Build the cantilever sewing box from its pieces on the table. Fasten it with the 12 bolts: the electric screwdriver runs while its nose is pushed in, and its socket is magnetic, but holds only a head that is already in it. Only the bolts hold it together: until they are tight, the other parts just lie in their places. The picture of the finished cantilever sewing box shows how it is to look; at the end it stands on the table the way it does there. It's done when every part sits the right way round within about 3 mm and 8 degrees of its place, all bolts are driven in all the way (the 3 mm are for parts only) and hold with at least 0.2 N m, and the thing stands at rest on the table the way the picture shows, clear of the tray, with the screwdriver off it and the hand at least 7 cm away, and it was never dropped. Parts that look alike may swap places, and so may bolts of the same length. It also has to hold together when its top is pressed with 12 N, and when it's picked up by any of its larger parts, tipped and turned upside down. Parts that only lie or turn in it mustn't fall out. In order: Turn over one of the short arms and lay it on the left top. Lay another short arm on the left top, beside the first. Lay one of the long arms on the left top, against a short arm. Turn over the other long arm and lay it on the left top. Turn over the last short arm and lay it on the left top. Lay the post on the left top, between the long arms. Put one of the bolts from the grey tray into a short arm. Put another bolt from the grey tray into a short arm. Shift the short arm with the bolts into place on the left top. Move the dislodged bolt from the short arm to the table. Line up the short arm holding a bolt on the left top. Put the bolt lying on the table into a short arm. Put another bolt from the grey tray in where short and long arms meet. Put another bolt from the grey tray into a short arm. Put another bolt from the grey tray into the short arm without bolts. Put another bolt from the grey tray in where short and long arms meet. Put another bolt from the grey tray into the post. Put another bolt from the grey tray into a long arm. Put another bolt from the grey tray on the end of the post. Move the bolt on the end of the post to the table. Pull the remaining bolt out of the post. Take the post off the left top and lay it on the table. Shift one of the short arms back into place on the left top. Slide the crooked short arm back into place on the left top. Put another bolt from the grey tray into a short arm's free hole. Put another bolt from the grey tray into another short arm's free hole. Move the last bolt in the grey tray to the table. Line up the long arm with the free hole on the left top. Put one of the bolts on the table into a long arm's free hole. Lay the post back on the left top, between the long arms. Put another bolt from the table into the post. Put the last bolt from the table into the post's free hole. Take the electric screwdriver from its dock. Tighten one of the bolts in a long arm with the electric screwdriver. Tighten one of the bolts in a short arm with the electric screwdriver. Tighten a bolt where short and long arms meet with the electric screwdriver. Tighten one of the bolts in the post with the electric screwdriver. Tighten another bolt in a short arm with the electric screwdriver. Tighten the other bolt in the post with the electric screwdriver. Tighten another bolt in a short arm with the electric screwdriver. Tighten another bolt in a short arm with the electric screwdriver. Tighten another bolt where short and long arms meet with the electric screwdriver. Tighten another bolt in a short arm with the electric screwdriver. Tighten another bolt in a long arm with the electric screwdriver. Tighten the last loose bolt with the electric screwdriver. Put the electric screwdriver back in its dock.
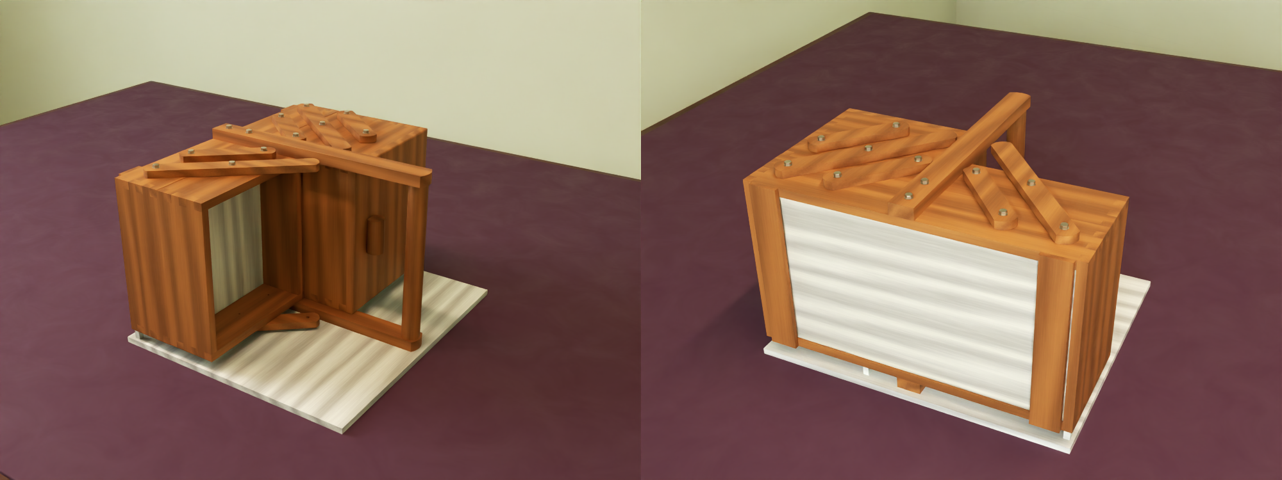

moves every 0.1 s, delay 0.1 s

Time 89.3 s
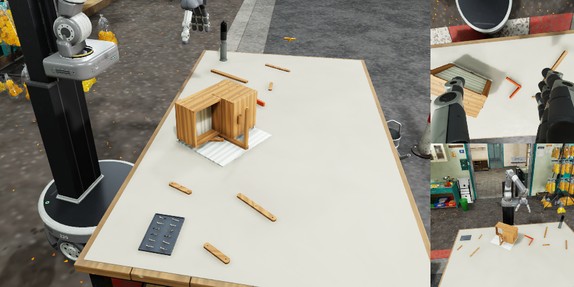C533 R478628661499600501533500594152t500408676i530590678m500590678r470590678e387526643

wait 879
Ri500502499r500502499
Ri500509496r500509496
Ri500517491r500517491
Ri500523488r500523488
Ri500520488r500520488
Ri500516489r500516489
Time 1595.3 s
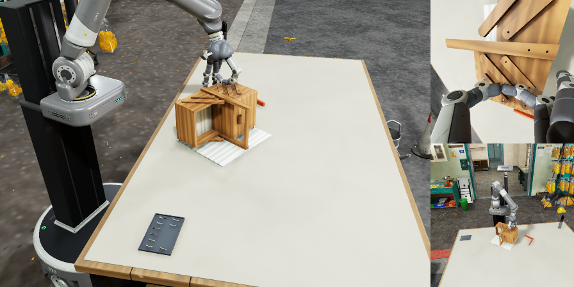C533 R514663604527593474432537564000t500487657i530613667m500508660r470613666e416553586

hold
hold
hold
hold
hold
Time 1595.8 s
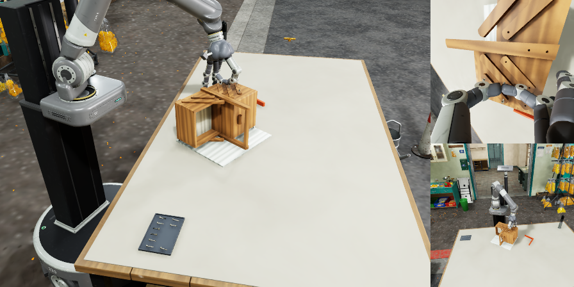C533 R514663604527593474432537564000t500487657i530613667m500508659r470613666e416553586

hold
hold
hold
hold
hold
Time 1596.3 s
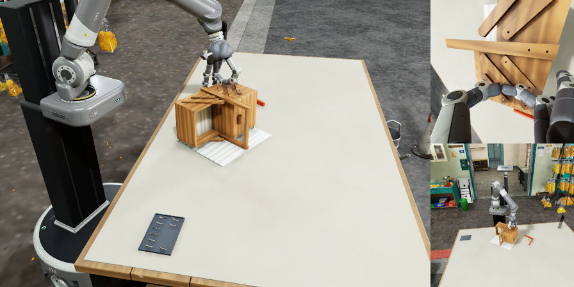C533 R514663604527593474432537564000t500487657i530613666m500508659r470613666e416553586

hold
hold
hold
hold
hold
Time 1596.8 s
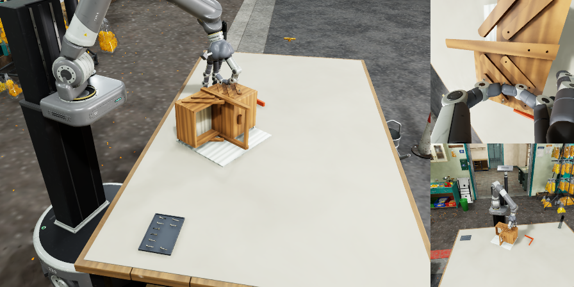C533 R514663604527593474432537564000t500487657i530613667m500508659r470613666e416553586

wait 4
R500501500
R500502500e499506499
R499503500
hold
hold
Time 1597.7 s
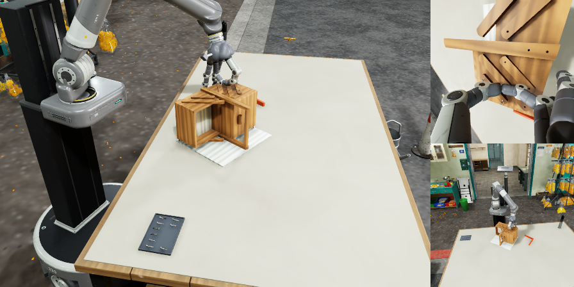C533 R514664604527593474432537564000t500487657i530613667m500508660r470613666e416554586

hold
hold
hold
hold
hold
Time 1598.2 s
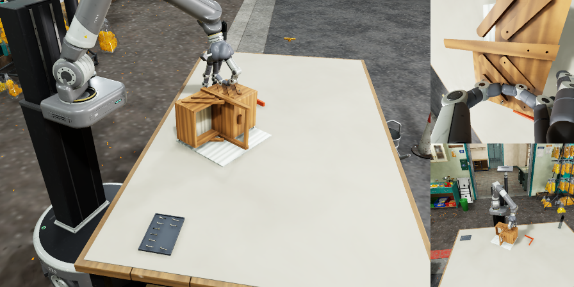C533 R514664604527593474432537564000t500487657i530613666m500508659r470613666e416554586

hold
hold
hold
hold
hold
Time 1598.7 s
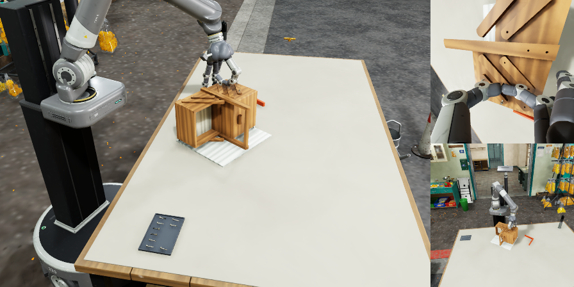C533 R514664604527593474432537564000t500487657i530613666m500508659r470613666e416554586

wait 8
Rt500499500m500501500
Rt500498500m500502500
hold
Rt500499500i500504497m500503500r500504497
Ri500508494r500508494
Ri500509493r500509493
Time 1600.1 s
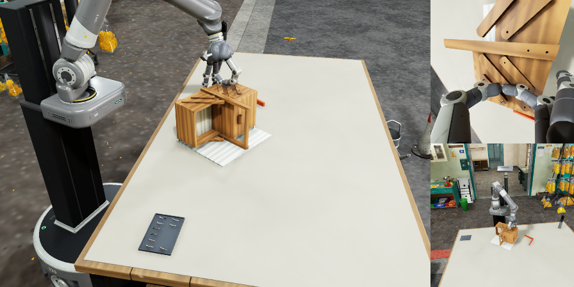C533 R514664604527593474432537564001t500486657i530613666m500510660r470613666e416554586

Ri500508494r500507494
Ri500505496r500505496
Rm500501501
hold
Ri500501499
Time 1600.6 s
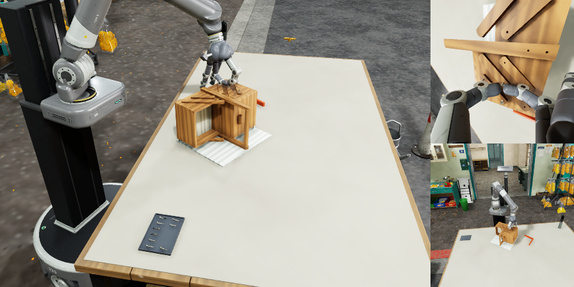C533 R514664604527593474432537564003t500486657i530624658m500512660r470624657e416554586

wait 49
Rt500498501m500502500
R500498500
R499496501
R499494501t500499500
R499493500
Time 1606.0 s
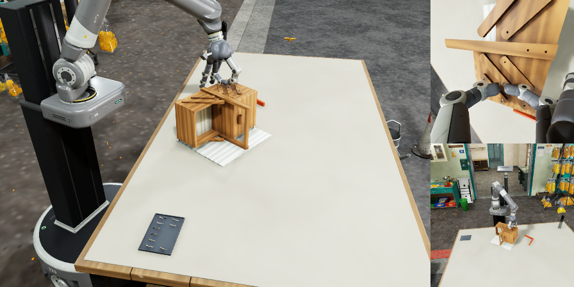C533 R514663604527593474432537564007t500484658i530624657m500514660r470625657e415554586

R500491500
R500492500
hold
hold
hold
hold
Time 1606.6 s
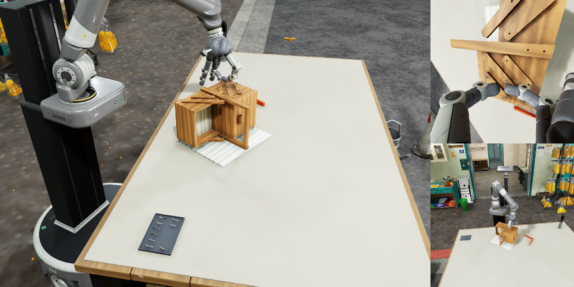C533 R514659604527593474432537564007t500484658i530624657m500514660r470625657e414553586

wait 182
R500499500
hold
R500496500
R500491500
R499484498500501500500
R498479496500503501500m500499500
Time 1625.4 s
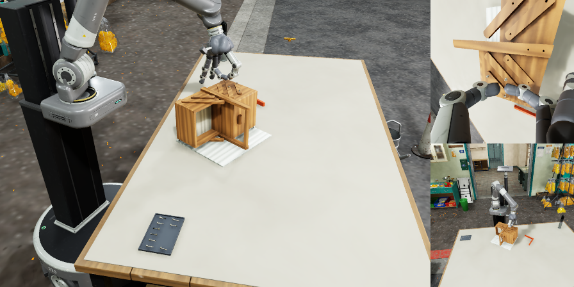C533 R514656604527593474432537564007t500484658i530624657m500514660r470625657e413553586

R497478489501508502500
R496482480503514503500
R494489471504521503500
R492498463505526504500
R489504459507528504500
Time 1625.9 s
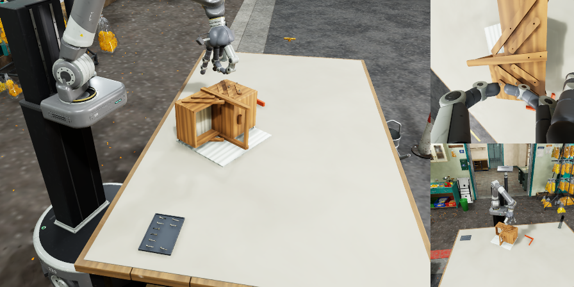C533 R511647594516595473451531581006t500484658i530624657m500513660r470625657e410552585

R488506456508530503500
R487507456508530502500
R487507456507530502500
R487507456508530501500
R487507456508530499500
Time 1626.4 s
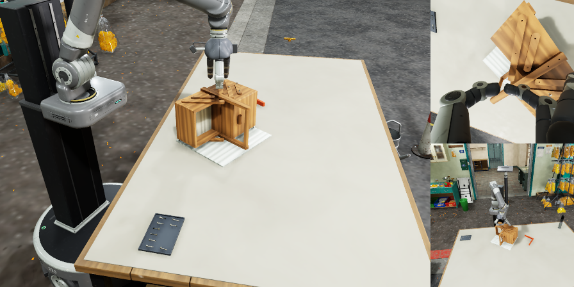C533 R504651571499599485504516599006t500484658i530625657m500513660r470624657e410552578

R486507455507530498500
R487508456507529498500
R488510458506529498500
R488512458504530498500
R487515458502531498500
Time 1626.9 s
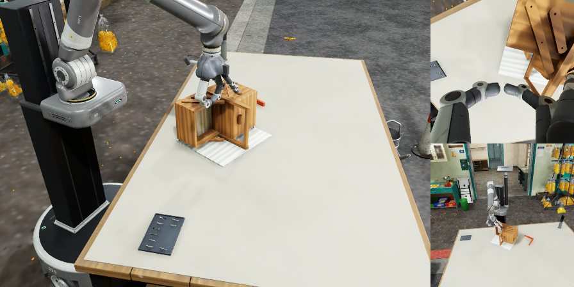C533 R497656547498600499559502581006t500484658i530625657m500513660r470624657e408552570

R486518457501531498500
R485520457500530499500
R487520457500530500500
R488520457500531500500
R487519456499531500500
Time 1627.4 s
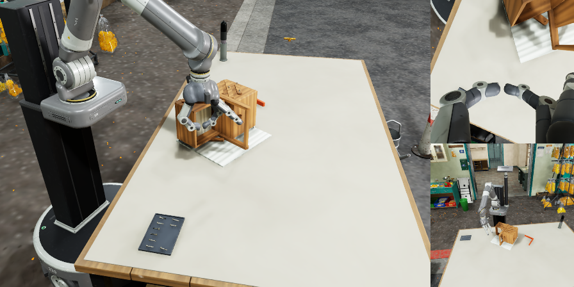C533 R490666523500600501594500533006t500484658i530625657m500513660r470624657e409555563

R486519457499530500500
R487519458500530500500
R488519456500531499500
R487520455500531498500
R486520456500530497500
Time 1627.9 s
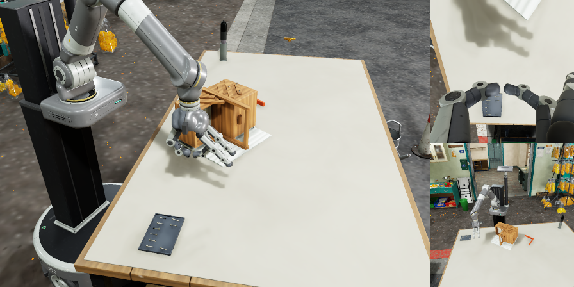C533 R483677498501600502596500473006t500484658i530625657m500513660r470624657e415561554

R486520457500530496500
R486520457500530495500
R487520457500530495500
R487520457499531495500
R486520458498531495500
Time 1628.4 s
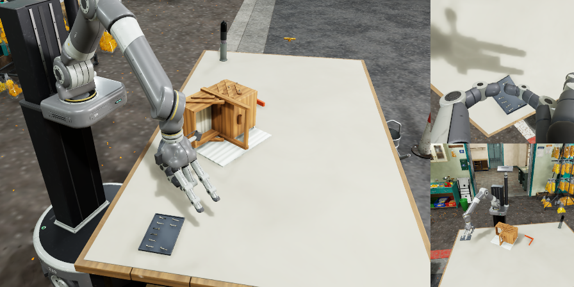C533 R475689473508600500563495423006t500484658i530625657m500513660r470624657e418569542

R486519458498530495500
R486519457497530495500
R487520458496530496500
R487520460496529496500
R490518466496525496500
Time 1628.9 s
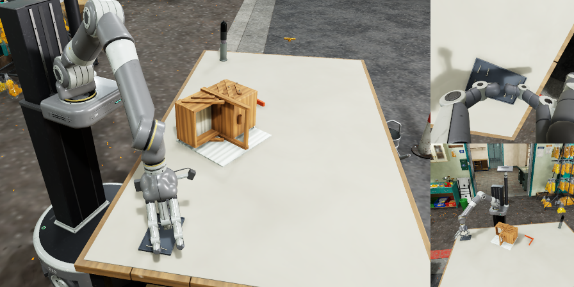C533 R467700448513599489508488401006t500484658i530625657m500513660r470624657e421578533

R493517472497520497500
R496513482498513499500
R498509491498507499500
R499504496
R500502499
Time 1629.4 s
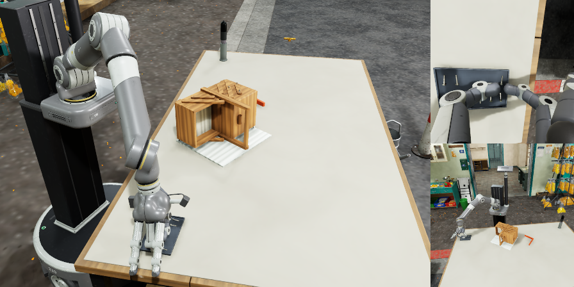C533 R463707437512598482479485403006t500484658i530625657m500513660r470624657e425587527

hold
hold
hold
hold
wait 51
R500501500500500502500
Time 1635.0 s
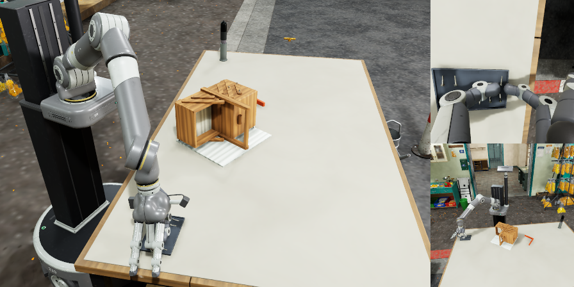C533 R463708437512598482480484403006t500484658i530625657m500513660r470624657e425587527

R500504501499500504500
R500505501
R499504500
R499504499
R500504500
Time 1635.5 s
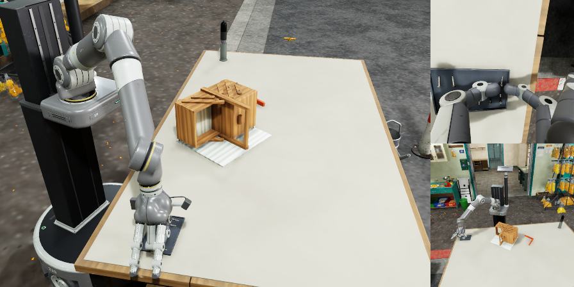C533 R463710437509598481481483403006t500484658i530625657m500513660r470624657e427588528

R501503501
R500503500
R500503500
R500502500
R500503500
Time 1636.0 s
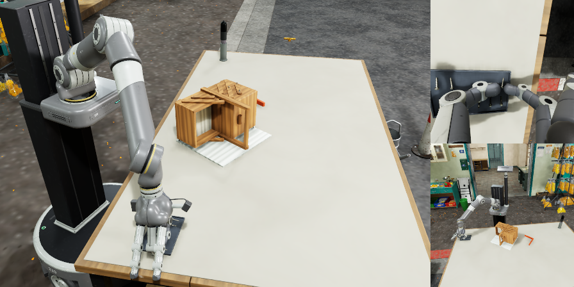C533 R463711437509598481481483403006t500484657i530625657m500513660r470624657e427589527

Rt500500501
R500504500
R500500500
hold
hold
Rt500499501
hold
hold
hold
hold
hold
Rt500498502
hold
hold
hold
hold
hold
Rt500498501
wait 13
R500501501
R501501502
R501501503t500502501m500496500
Rt500504500m500495500
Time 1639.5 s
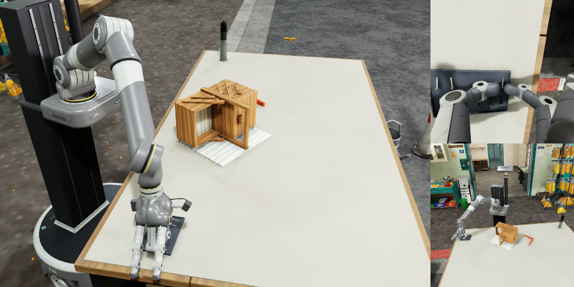C533 R463711437509598481481483403006t500484658i530625657m500513660r470624657e427589528

Rt500505500m500495500
Rt500504500m500496500
Rt500500499m500498499
Rt500501498i500496503m500495497r500496503
Ri500493506r500493506
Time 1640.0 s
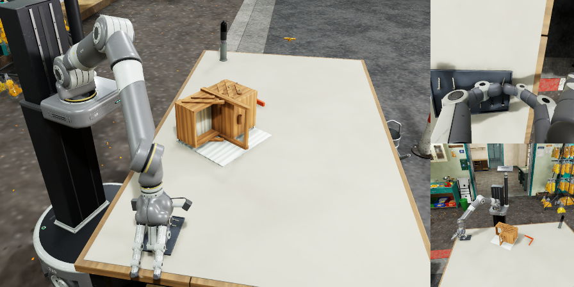C533 R463711438509598481481483403000t500488658i530625657m500510661r470624657e427589528

R500499500i500493506r500493506
R500497500i500492506r500492506
R500495500i500492506r500492506
R500493500
R500490500i500494504r500494504
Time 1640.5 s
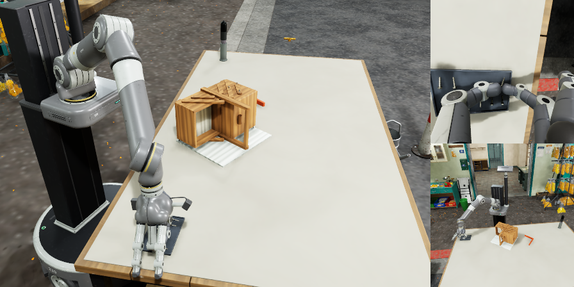C533 R463710437509598481481483403000t500487658i530614665m500509660r470614665e427589528

R500488500
R500489500
R500491500i500497502r500497502
R501494500i500497502r500497502
hold
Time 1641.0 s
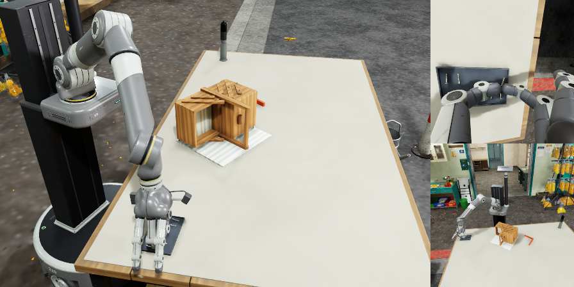C533 R463705437509598481481483403000t500487658i530608669m500509660r470608669e426586530

R500500500
hold
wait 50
R500501500
R500503500
R500505500
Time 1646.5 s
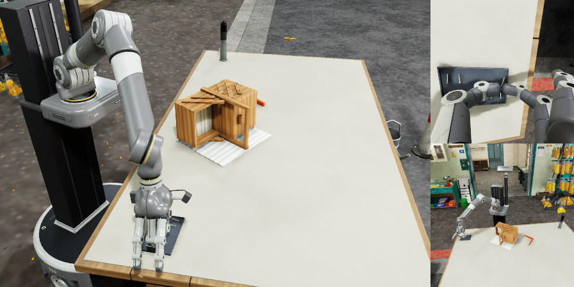C533 R463705437509598481481483403000t500487658i530606671m500509660r470606671e426586530

R500506500
R500505501
R500505500
R500506500
R500506500
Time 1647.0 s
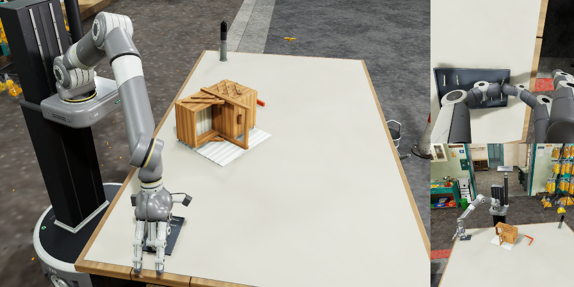C533 R463708437509598481481483403000t500487658i530606671m500509660r470606671e427587529

R500505500
R500504500
R500504500
R500504500
hold
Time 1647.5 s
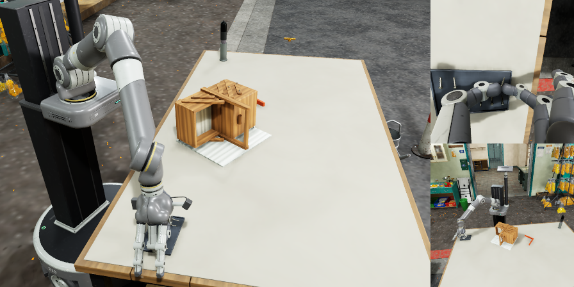C533 R463711438509598481481483403000t500487658i530606671m500509660r470606671e427589528

hold
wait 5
Rm500497498
Rt500501500m500499500
Rt500499500m500501500
Rt500497500m500502500
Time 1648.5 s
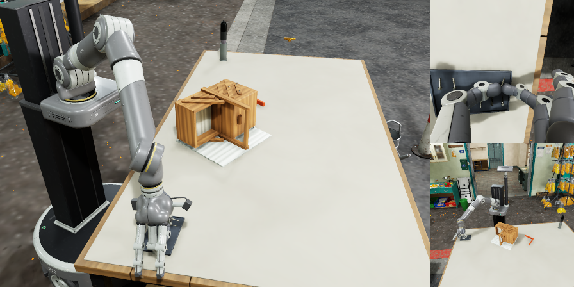C533 R463711437509598481481483403000t500486658i530606671m500509660r470606671e427589528

Rm500503500
Rt500499500i500507495m500504500r500507495
Ri500512491r500512491
Ri500514489r500515489
Ri500512491r500512491
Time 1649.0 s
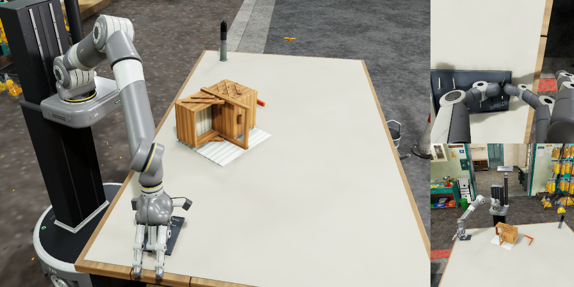C533 R463711437509598481481483403006t500485658i530614665m500513660r470614665e427589528

R500497500r500508494
R500493500i500505497
R500492501r500502498
R500493501i500501499
R500496500
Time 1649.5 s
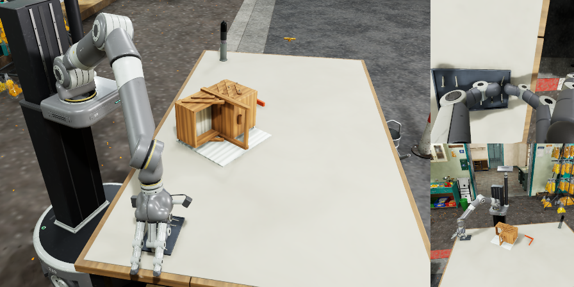C533 R463708438509598481481483403006t500485658i530624658m500514660r470624658e427588529

Rr500503497
Ri500503497
hold
Re496498497
Rr500504496
hold
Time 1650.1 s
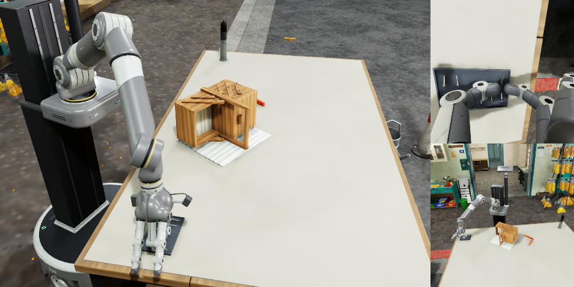C533 R463708438509598481481483403006t500485658i530622659m500514660r470622659e426587529

hold
hold
hold
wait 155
R499500500500503499500
R499500500501508497500
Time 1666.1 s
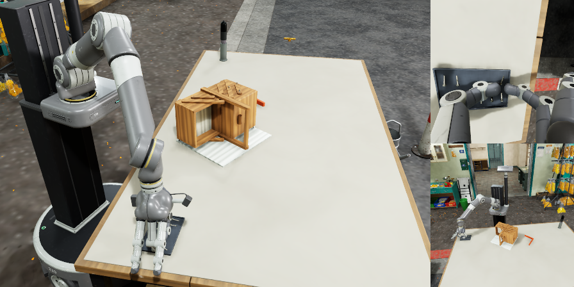C533 R463708438509598481480483404006t500485658i530622659m500514660r470622660e426587528

R500501501501510495500
R500501501500510495500
R500500500500509496500
R500500500501507497500
R500500500500505498500
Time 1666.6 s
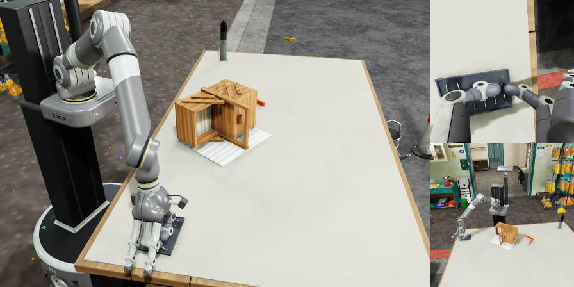C533 R463708438513597480462486409006t500485658i530622659m500514660r470622660e425586529

hold
R500500501500500500500
hold
hold
hold
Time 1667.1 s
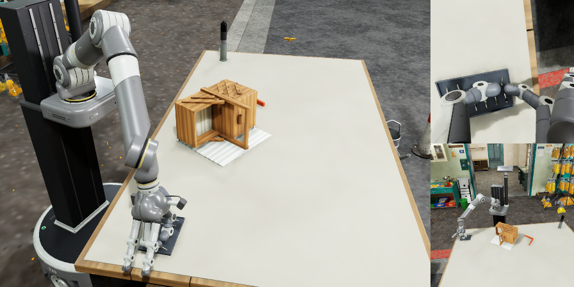C533 R463708438513597479459487410006t500485658i530622659m500514660r470622660e425585529

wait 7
R500501500
R500502500
R501504500
R500504500
R500504500
R500504500
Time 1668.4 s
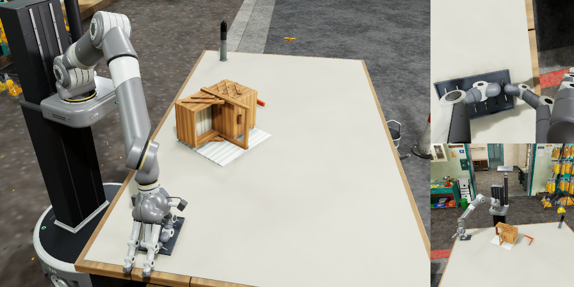C533 R463710438513597480459487410006t500485658i530622659m500514660r470622660e426586528

R500504500
R500503500
R500502500
R500502500
R500503500t500499500
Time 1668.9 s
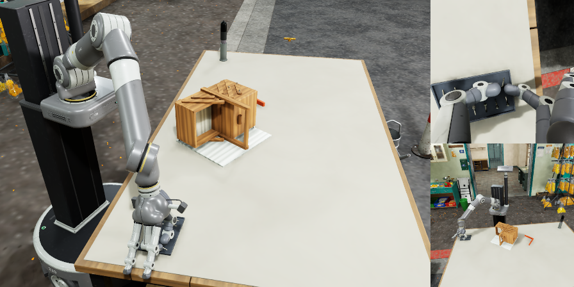C533 R463711438513597480459487410006t500485658i530622659m500514660r470622660e426587528

hold
R500500500t500499501
hold
Rt500499502
hold
Rt500498502
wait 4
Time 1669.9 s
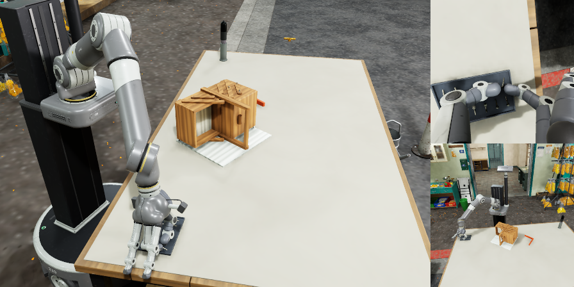C533 R463711438513597480459487410006t500484658i530622659m500514660r470622660e426587528

hold
hold
Rt500498501
hold
hold
hold
Rt500498501
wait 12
R501501501
R502501502t500504501i500502498m500495500r500503497
Rt500504500
Rt500504500m500495499
Rt500504500i500503497m500496500
Rt500500499i500503497m500497498r500503497
